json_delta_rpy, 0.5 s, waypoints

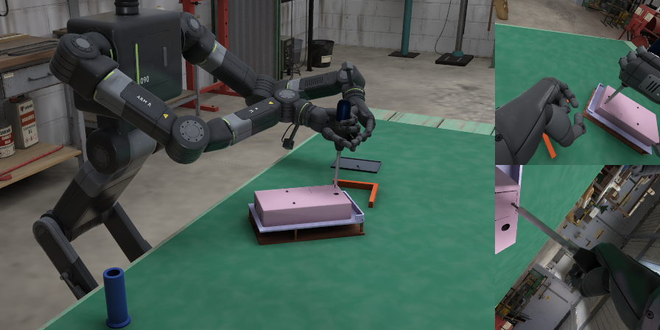R 617 68 225, 70 -70 -13, 68 71 -15, 0, tips 16 43 122, 23 53 125, 6 52 123, -10 37 75, -23 36 73. L 545 258 172, -20 -77 -61, -98 13 16, 2, tips 17 -34 106, 18 -60 108, 7 -43 74, -10 -40 66, -21 -39 59. Base. Camera 1081 -1256 719, -46 81 -37, 87 49 -1

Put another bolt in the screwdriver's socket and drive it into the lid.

{"right": {"position": {"x": -4.4, "y": -2.3, "z": 0.8}, "rotation": {"roll": 0.1, "pitch": -0.1, "yaw": 0.0}, "thumb": {"thumb_x": 0.2, "thumb_y": 4.0, "thumb_z": -1.4}, "index": {"index_x": -1.0, "index_y": -4.6, "index_z": -1.6}, "middle": {"middle_x": -0.3, "middle_y": -1.2, "middle_z": -1.0}, "ring": {"ring_x": -0.2, "ring_y": 3.7, "ring_z": -10.0}, "little": {"little_x": 1.6, "little_y": 3.2, "little_z": -13.4}}, "left": {"position": {"x": -0.1, "y": 0.1, "z": 0.1}, "grip": 0.03, "thumb": {"thumb_x": 0.0, "thumb_y": 0.8, "thumb_z": 0.0}, "index": {"index_x": 0.1, "index_y": -0.3, "index_z": 0.0}, "middle": {"middle_x": -0.1, "middle_y": -0.1, "middle_z": -0.5}, "ring": {"ring_x": 0.0, "ring_y": 0.1, "ring_z": 0.0}, "little": {"little_x": 0.1, "little_y": 0.0, "little_z": 0.0}}, "base": {"forward": -0.1, "left": 0.1, "turn_left": 0.0}}
